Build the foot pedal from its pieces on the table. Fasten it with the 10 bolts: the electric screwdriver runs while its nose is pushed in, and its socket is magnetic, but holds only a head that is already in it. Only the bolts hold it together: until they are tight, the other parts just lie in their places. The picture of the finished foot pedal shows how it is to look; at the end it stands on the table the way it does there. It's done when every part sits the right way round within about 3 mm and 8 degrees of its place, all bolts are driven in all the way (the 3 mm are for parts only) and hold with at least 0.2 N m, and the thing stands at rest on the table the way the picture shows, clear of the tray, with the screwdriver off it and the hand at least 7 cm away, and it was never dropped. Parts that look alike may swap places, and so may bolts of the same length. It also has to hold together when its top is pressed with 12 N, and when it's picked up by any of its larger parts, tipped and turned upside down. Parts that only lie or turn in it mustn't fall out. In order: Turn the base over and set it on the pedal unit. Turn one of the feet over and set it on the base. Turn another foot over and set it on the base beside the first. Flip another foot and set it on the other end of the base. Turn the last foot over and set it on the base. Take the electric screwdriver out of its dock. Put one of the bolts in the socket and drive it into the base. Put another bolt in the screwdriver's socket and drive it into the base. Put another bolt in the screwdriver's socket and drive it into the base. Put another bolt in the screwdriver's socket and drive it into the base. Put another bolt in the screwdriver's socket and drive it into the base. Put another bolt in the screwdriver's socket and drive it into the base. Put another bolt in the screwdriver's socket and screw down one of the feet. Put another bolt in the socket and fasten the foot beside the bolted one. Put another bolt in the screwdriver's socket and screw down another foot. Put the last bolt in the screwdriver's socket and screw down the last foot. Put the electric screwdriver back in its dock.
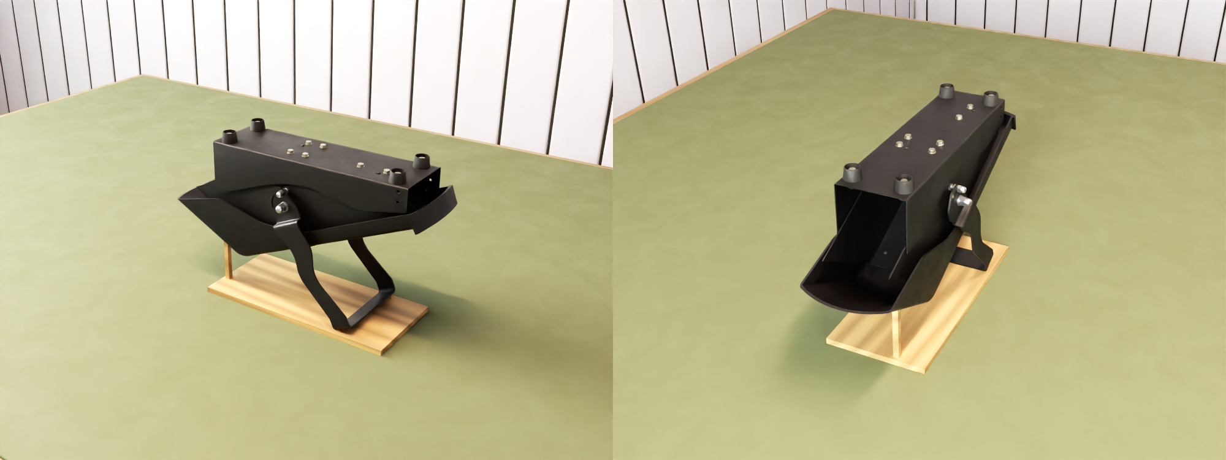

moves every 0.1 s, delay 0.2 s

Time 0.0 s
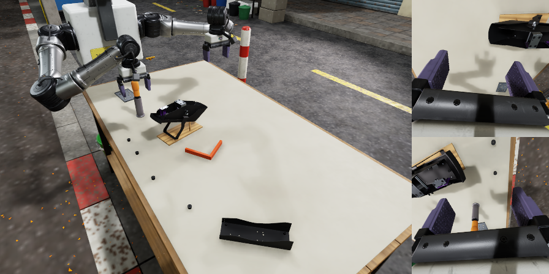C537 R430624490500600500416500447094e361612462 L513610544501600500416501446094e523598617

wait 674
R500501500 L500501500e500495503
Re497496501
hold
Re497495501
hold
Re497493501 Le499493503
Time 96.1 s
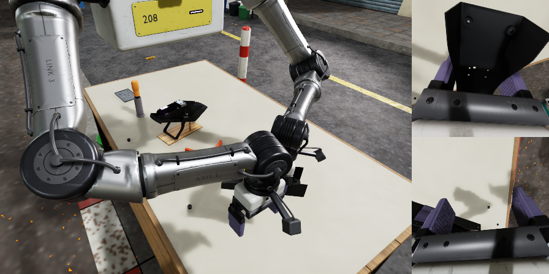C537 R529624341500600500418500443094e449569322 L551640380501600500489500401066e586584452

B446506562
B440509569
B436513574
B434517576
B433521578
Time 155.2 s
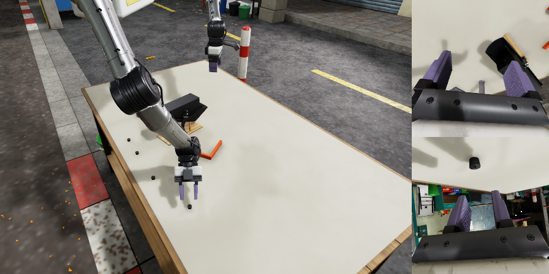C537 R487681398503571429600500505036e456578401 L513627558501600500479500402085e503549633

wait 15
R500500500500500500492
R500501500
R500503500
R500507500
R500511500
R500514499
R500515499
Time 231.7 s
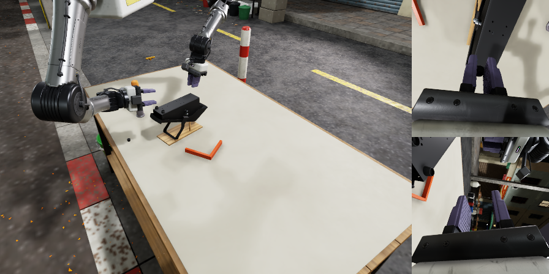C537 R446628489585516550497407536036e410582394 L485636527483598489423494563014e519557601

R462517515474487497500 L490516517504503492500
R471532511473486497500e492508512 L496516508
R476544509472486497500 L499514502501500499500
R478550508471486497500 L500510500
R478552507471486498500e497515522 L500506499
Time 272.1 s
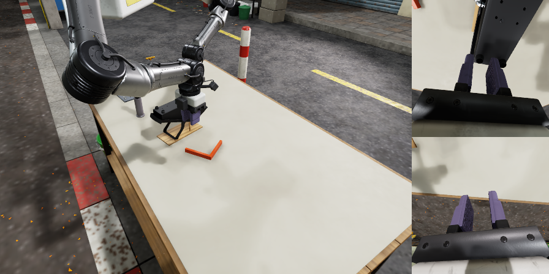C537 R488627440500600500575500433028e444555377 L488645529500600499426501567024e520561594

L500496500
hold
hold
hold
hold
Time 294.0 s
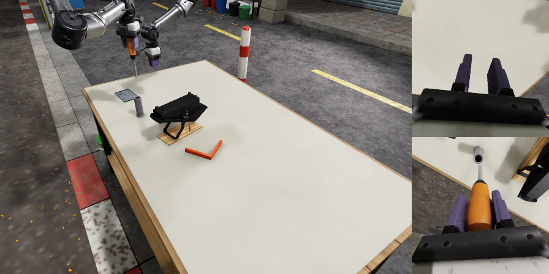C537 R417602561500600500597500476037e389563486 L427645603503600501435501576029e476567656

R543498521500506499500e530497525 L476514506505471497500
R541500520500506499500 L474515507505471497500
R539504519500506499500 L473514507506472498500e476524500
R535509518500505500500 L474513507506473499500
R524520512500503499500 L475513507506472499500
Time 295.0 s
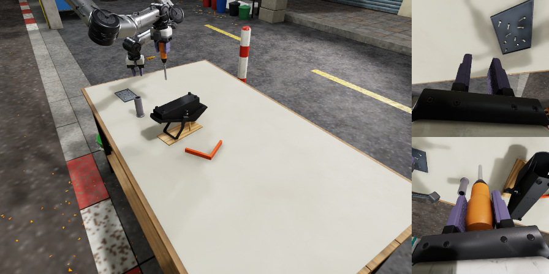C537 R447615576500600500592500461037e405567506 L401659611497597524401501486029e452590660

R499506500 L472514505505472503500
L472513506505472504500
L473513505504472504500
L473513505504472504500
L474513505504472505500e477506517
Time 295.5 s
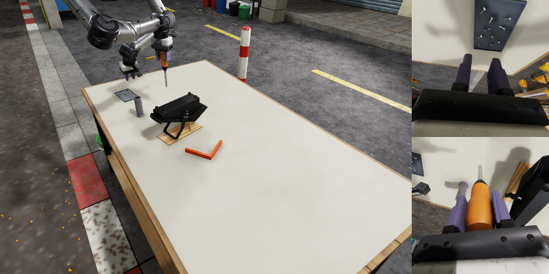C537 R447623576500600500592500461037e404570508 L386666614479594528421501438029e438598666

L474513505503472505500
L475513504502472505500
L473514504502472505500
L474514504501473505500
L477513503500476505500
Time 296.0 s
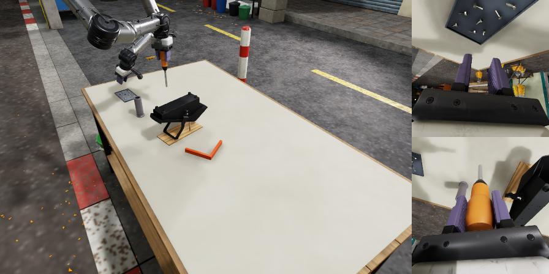C537 R447623576500600500592500461037e403570508 L370674616456589516468501405029e422601678

R501499500 L485515503500483504500e485500509
L491516501500490502500
L497512499499495501500
L498506500
L500502501500500500500
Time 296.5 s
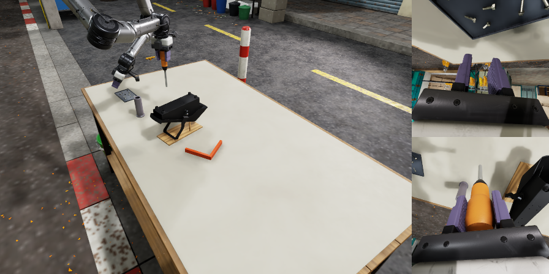C537 R448623576500600500592500461037e404570508 L361682617448585501500501400029e414602683

hold
L501500499
hold
hold
hold
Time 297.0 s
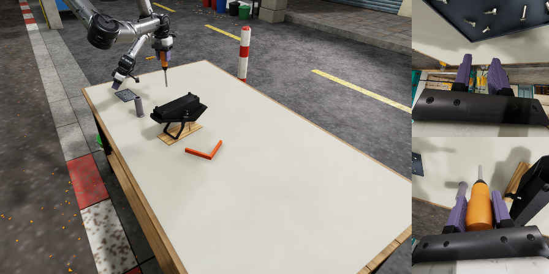C537 R447623576500600500592500461037e404570508 L361683618447585500501501400029e413602682

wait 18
L500500500500500500481
L500502500
L500504500
L501508500
L501512500500499500500
L501513500
L501513501500499500500
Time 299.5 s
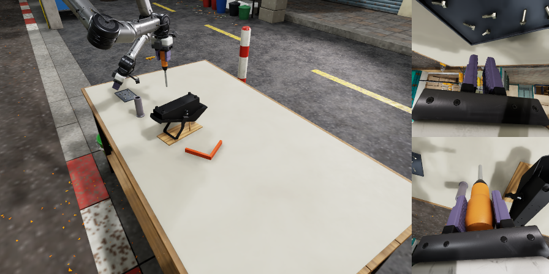C537 R447623576500600500592500461037e404570508 L361686618447585500501501400009e413602681

L502512501
L501511501
L501509500
L500506500
L500504500
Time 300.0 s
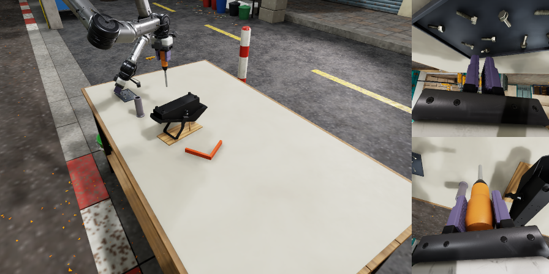C537 R447623576500600500592500461037e404570508 L361692618447585500502501400009e411603678

L500502500500500500491
hold
hold
hold
hold
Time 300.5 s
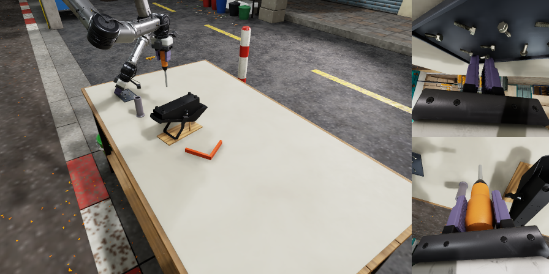C537 R447623576500600500592500461037e404570508 L361694618447585500502501400009e411603678

hold
hold
hold
hold
hold
R500499500
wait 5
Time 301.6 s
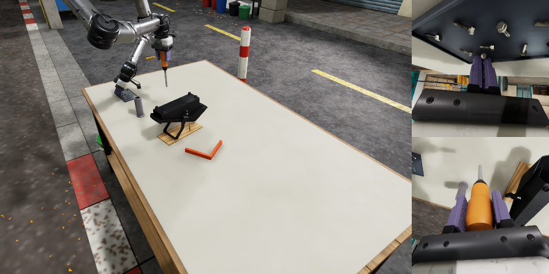C537 R447623576500600500592500461037e404570508 L361694618447585499502501400002e411604678

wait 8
L500499500
L500497500
L500492500
L501486500500500499500
L509484498500501495500
L519486494500502490500e510498504
L532490489500503483500
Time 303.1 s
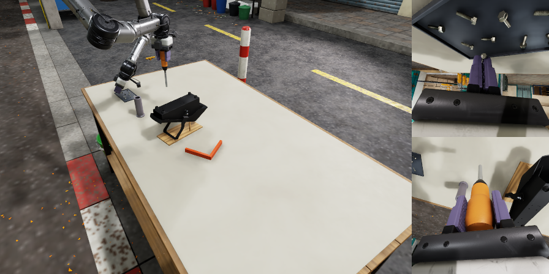C537 R447623576500600500592500461037e403570508 L362690618448585500502501400002e412603680

L542493485500503478500
L546494483500504475500
L549493482500504473500e510501488
L549492481499504473500
L549492481498504473500
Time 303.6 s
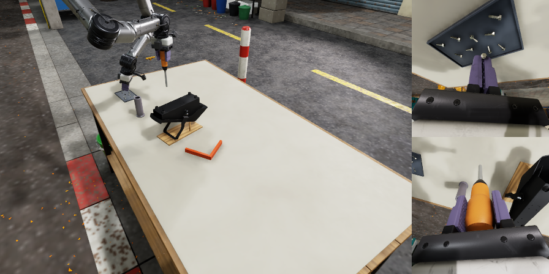C537 R447623576500600500592500461037e404570508 L379685612477597501497500400002e416602680

L548493481498504473500e510501485
L549493480498505473500
L550492479498505474500
L549492480497504474500e510500483
L550492479496504473500
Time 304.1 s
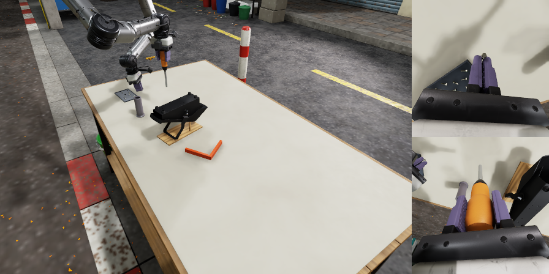C537 R447623576500600500592500461037e404570508 L405681601526596497489500401002e422603672

L551492479496505471500
L549491480496505473500e511499480
L544490482496504476500
L535492487496503482500
L520495492498502489500
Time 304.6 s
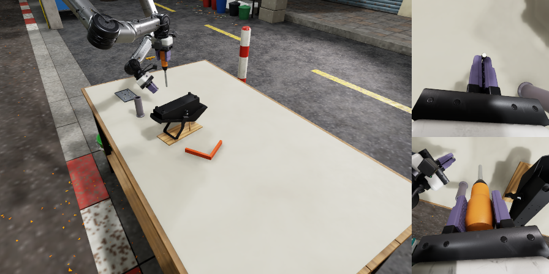C537 R447623576500600500592500461037e404570508 L432676590568572487481500402002e427602663

L508498497499501494500
hold
hold
hold
hold
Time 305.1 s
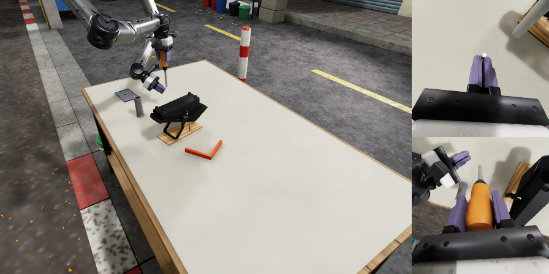C537 R447623576500600500592500461037e404570508 L442674586581556482478500402002e429602659

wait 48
R500499500500501500500 L501500500
R500499500500503500500 L501501498500500501500
R500499500500505500500 L502501495501500502500
R500499500500510500500 L504501490501500504500
R501499500501514500500 L505501486501500505500
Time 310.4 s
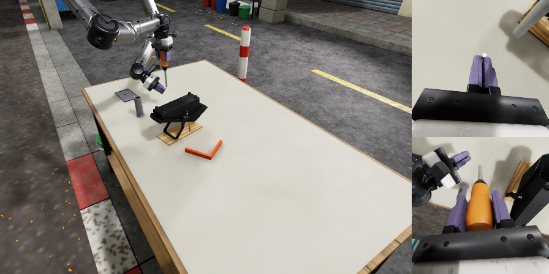C537 R447623576500600500591500458037e403571508 L442674585580558482478500402002e429602658

R501499500501517500500 L506501484501500505500
R500499499500517500500 L506501485501500505500e506498488
R499499500500512500500 L505500489501500504500
R500499500500507500500 L503500493501500503500
hold
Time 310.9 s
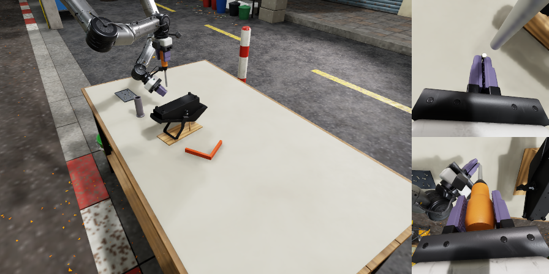C537 R447623576500600501577500436037e401573509 L445675578575564483478500402002e430602653

L500500499
R501499500500500500500
hold
hold
hold
hold
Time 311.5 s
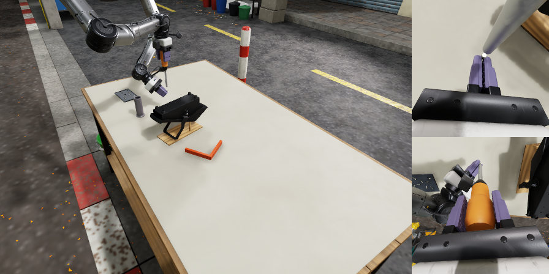C537 R447623576500600501574500433037e401574509 L445675577574566484478500402002e431601652

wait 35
L500498500500501500500
L500495500500502500500
L501491501500503500500
L501488500500504500500
L501489500500504500500
L500491500500503500500
L500493500
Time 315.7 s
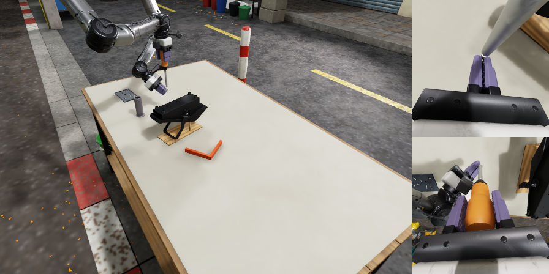C537 R447623576500600501574500433037e401574509 L445671577573566481474500403002e433601655

L500496500500499500500
L500498500500496499500
L500499500500495499500
L500498499499494500500
L500498499499494500500
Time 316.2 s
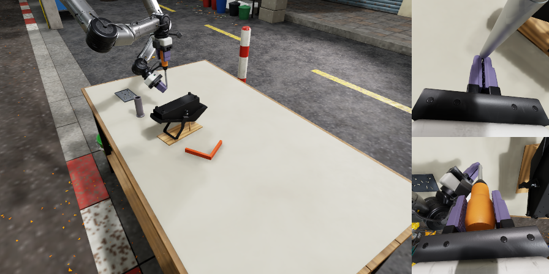C537 R448623576500600501574500433037e401574509 L445668577573566481474500403002e434600656

L500498499500494500500
L499499499500495500500e499500494
L500499500500498499500
L501498501500502499500
L500498501500504500500
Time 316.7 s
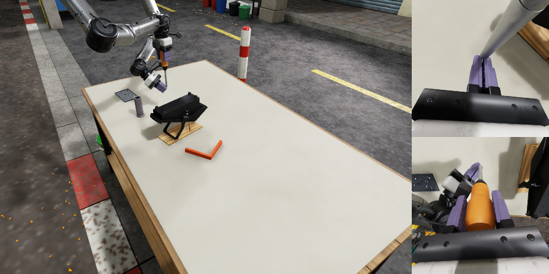C537 R447623576500600500574500433037e401574509 L445668577574566488484500401002e432601653

L500498500500504500500
R500501500
hold
L500498499500501499500
hold
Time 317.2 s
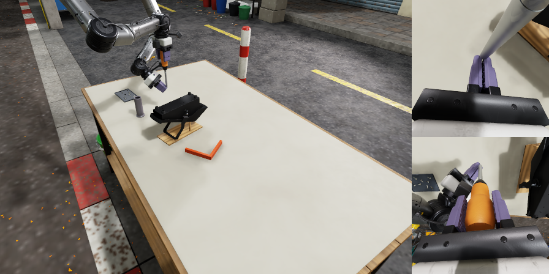C537 R447623576500600501574500433037e401574509 L445668577574566485480500402002e433600655

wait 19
L499499500
L499500500500498500500
L499500499500495500500
L500499499500493500500
L500499500500492500500
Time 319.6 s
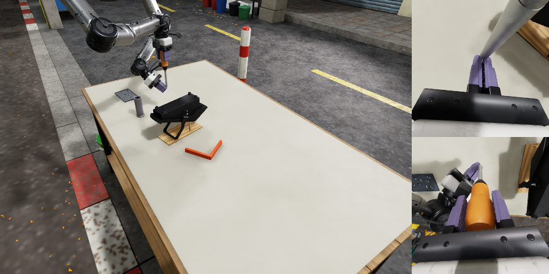C537 R447623576500600500574500433037e401574509 L445668577574566485480500402002e433601654

hold
L499499501500500499500
L500499502500507499500
L500499502500512500500
L500499501500512500500
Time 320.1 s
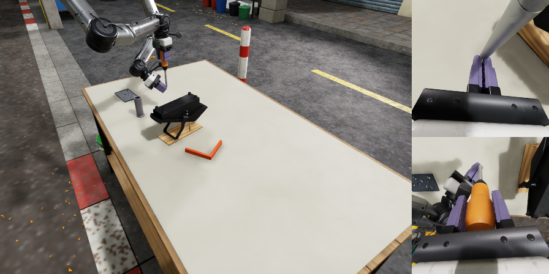C537 R447623576500600501574500433037e401574509 L445668577575566491489500401002e431601652

L500499500500511499500
L500499499500508499500
hold
L500499499500498500500e501500496
L499499498499493500500
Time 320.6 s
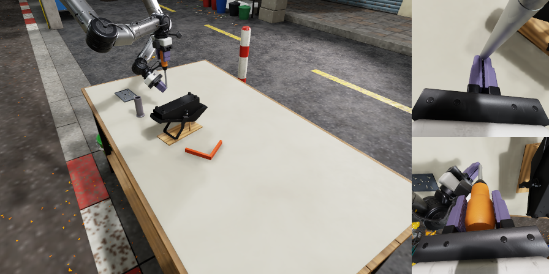C537 R447623576500600501574500433037e401574509 L446668577572565477469501405001e435600657

L500499499499492500500
L500499500500494500500
hold
L500498499
hold
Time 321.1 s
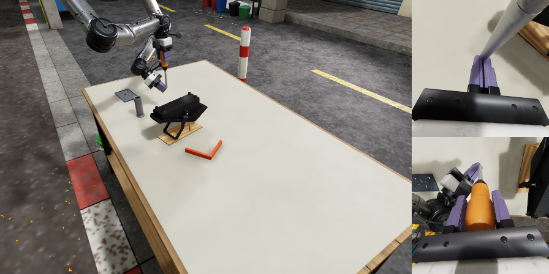C537 R447623576500600500574500433037e401574509 L446668577574566484478500402001e433600655

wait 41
L500499500
L500500500
hold
L499501500
hold
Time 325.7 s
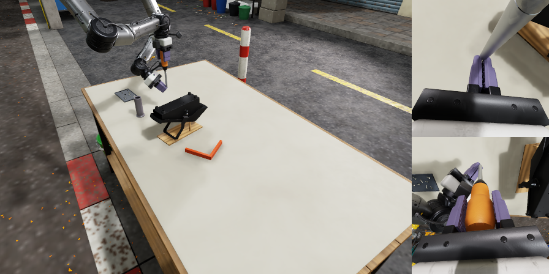C537 R447623576500600500574500433037e401574509 L446668577574566484479500402002e433601655

L499500501
L499500502
hold
hold
hold
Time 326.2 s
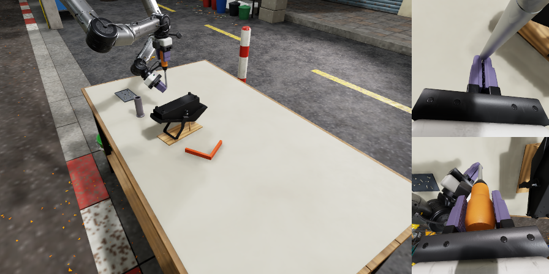C537 R447623576500600501574501433037e401574509 L445668577574565484479500402002e433601655

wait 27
L500499500
hold
L500498499
hold
L501499499
hold
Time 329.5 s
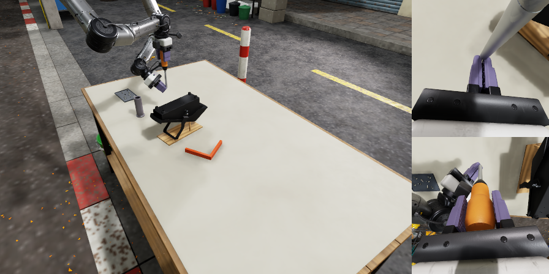C537 R447623576500600501574501433037e401574509 L445668577574566484479500402002e433601655

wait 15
L500499500500500500514
L500499500500500500508
hold
hold
L500500500
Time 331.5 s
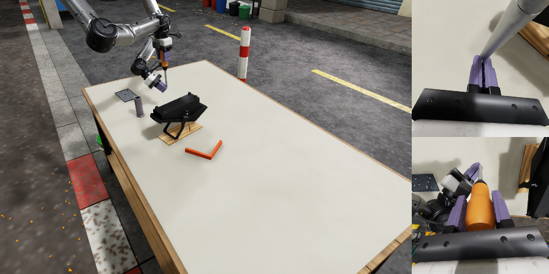C537 R447623576500600501574500433037e401574509 L446668577574566484479500402002e433601655

hold
R500497500 L498500500500500500519
R500495500 L495500501
R501491497 L489500503
R501485491500499500500 L481502505501501502500
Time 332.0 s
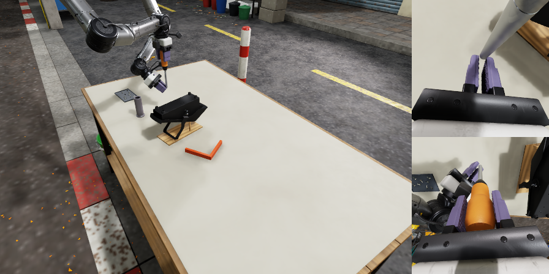C537 R447623576500600501574500433037e401574509 L445667577574566484479500402010e433601655

R502481480500498500500 L472504510502504507500e496501509
R503480467500497500500 L464507515504509514500
R504480458500495500500 L459509521506513519500
R504481454500495500500 L455510524509515523500e506496524
R504482453500495500500 L453510526511517525500
